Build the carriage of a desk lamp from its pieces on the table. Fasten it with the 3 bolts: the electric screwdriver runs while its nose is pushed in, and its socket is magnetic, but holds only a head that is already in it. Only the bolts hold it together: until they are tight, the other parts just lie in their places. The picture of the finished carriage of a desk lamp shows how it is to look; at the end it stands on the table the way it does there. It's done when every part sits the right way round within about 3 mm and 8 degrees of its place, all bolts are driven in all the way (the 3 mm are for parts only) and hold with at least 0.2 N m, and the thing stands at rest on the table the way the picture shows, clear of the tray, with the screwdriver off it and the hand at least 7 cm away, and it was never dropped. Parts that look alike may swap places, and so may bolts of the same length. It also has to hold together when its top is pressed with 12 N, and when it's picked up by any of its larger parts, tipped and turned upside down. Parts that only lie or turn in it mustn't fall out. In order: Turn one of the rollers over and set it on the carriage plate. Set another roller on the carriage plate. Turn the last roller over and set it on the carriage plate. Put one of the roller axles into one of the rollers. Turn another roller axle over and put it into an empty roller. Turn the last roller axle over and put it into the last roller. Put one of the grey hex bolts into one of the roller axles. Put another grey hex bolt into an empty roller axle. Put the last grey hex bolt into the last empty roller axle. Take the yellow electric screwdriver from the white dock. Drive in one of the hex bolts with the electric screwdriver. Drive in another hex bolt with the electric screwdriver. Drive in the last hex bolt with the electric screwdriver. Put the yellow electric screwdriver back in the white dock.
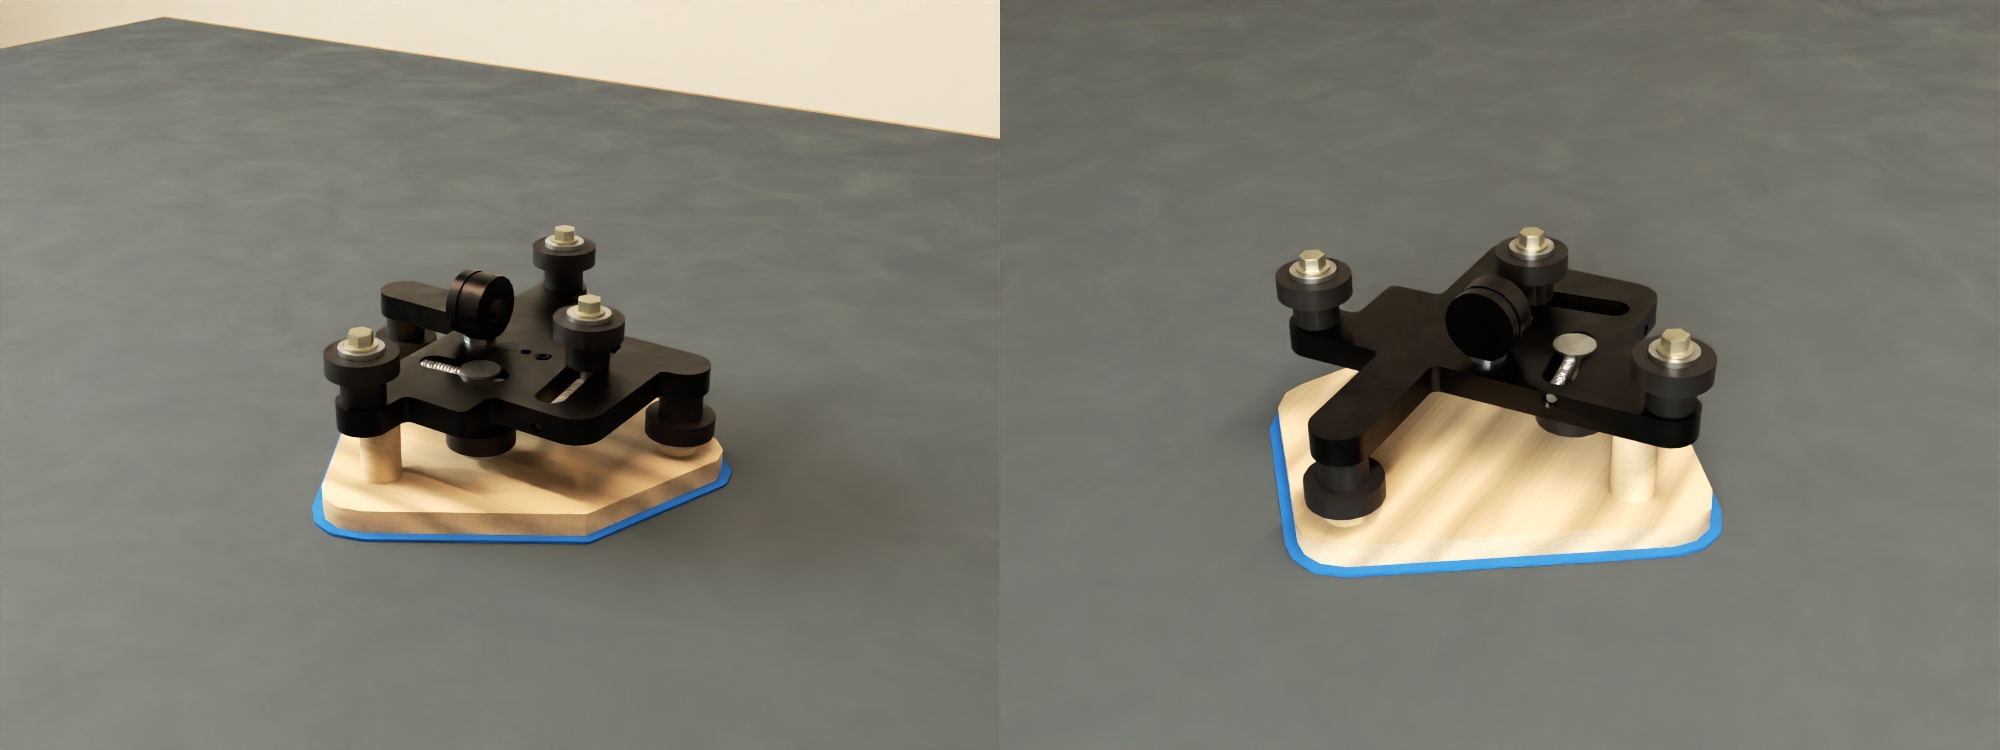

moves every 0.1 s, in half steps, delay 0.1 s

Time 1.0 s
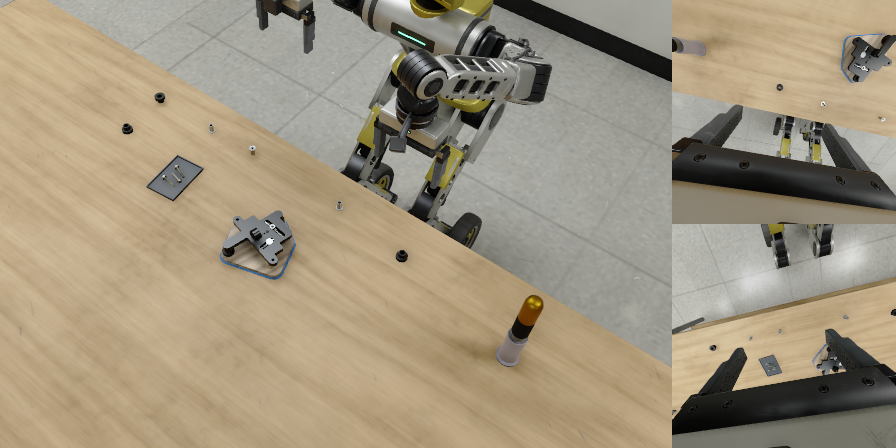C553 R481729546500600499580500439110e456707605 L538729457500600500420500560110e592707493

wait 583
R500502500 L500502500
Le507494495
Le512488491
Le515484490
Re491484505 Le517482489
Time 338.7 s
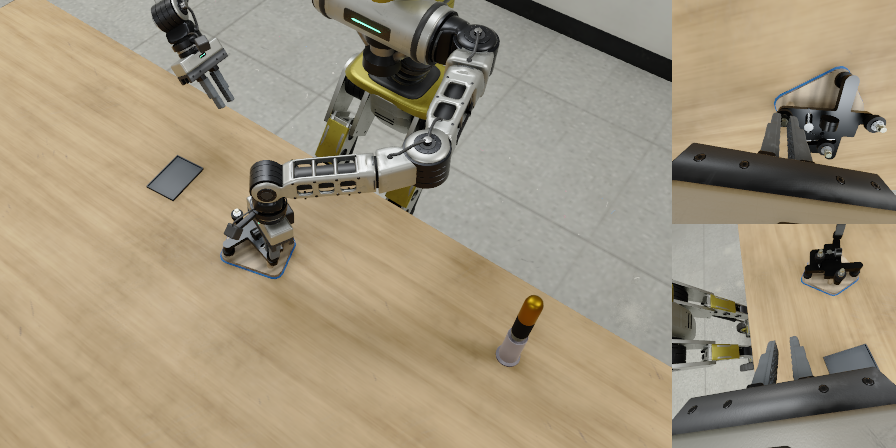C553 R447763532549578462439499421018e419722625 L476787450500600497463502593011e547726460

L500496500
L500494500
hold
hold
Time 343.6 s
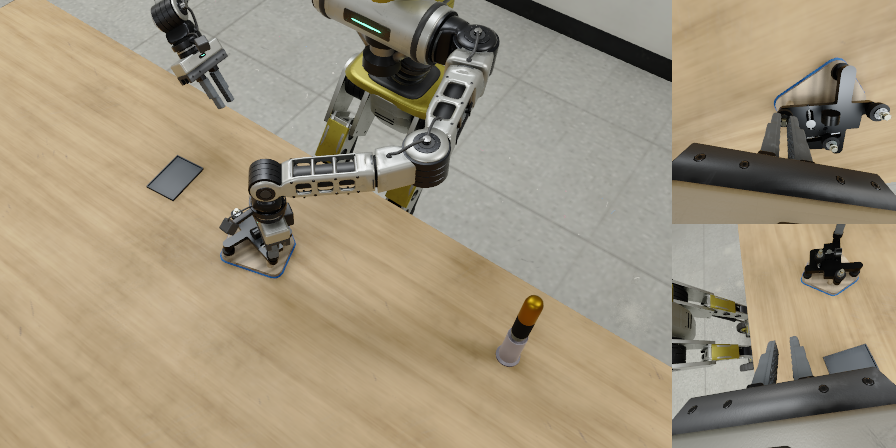C553 R447763532549578462439499421018e419722625 L476786451500600498463502593011e547725460

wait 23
L501502497
L501504497498500501515
L501502497498500501510
L501502502
hold
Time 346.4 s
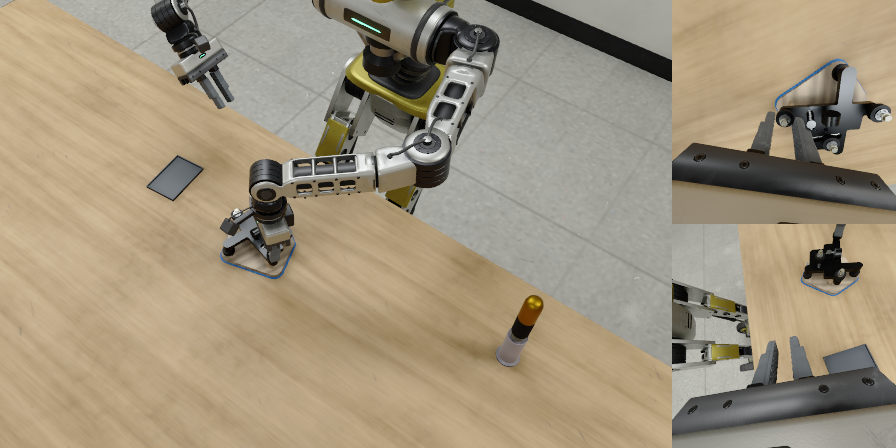C553 R447763532549578462439499421018e419722625 L476786450500600497463503593021e547725460

L501500502
L500496500
L502486499
L502474499
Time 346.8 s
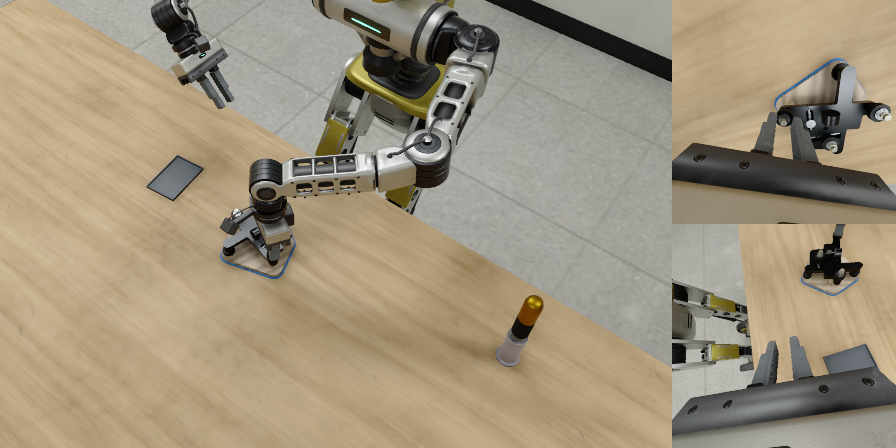C553 R447763532549578462439499421018e419722625 L476785450500600497463503593021e547725460

L507462497500498500535
L519452493502494499500
L536448487503488501500
L554448478501482502500
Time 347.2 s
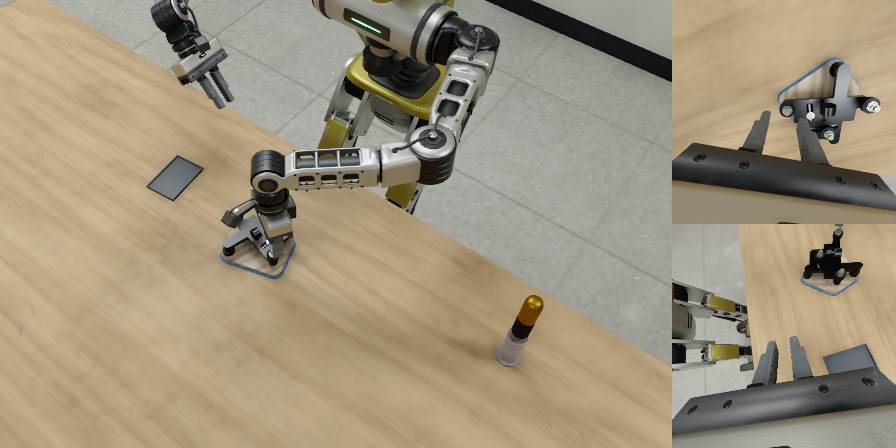C553 R447763532549578462439499421018e419722625 L479777449500600497461502592056e552720458

L571452473500478500500
L582456469500476500500
L585458466500474500500
L587458465502472499500
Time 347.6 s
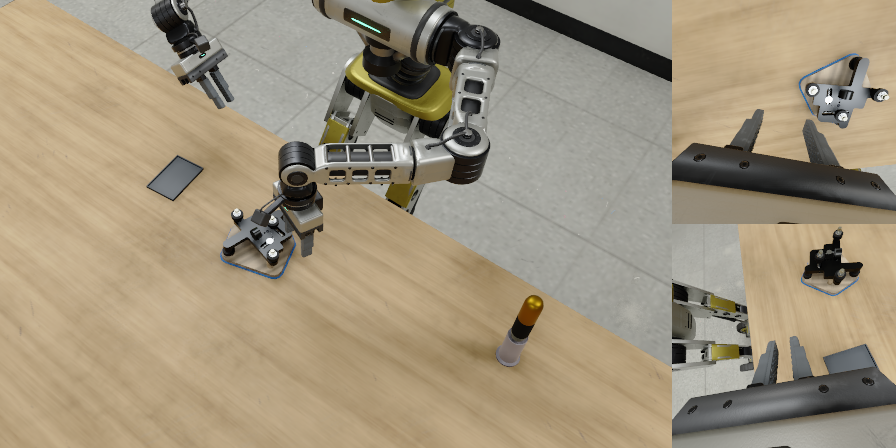C553 R447763532549578462439499421018e419722625 L494767443499600497446502584056e568716455

L585456466502472499500
L585458466502472499500
L587460465502472499500
L588460462500472500500
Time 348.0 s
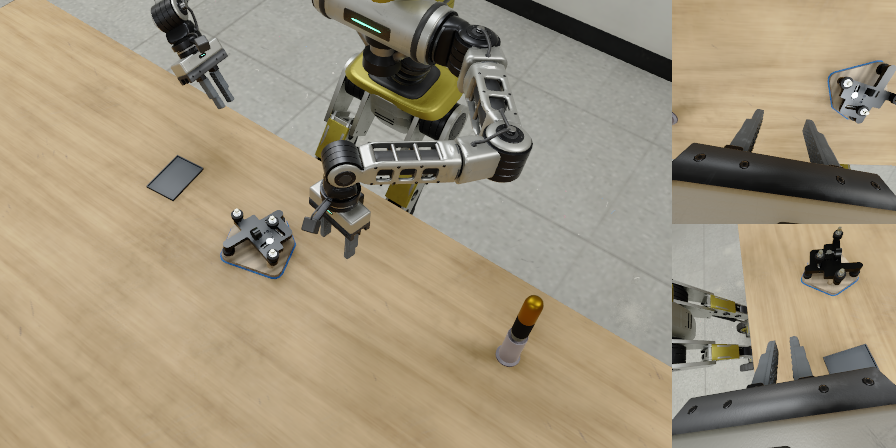C553 R447763532549578462439499421018e419722625 L515757435500600498428501569056e584713455

L588460462500472500500
L588460462502472499500
L588462462502472499500
L589462464500472500500e551488517
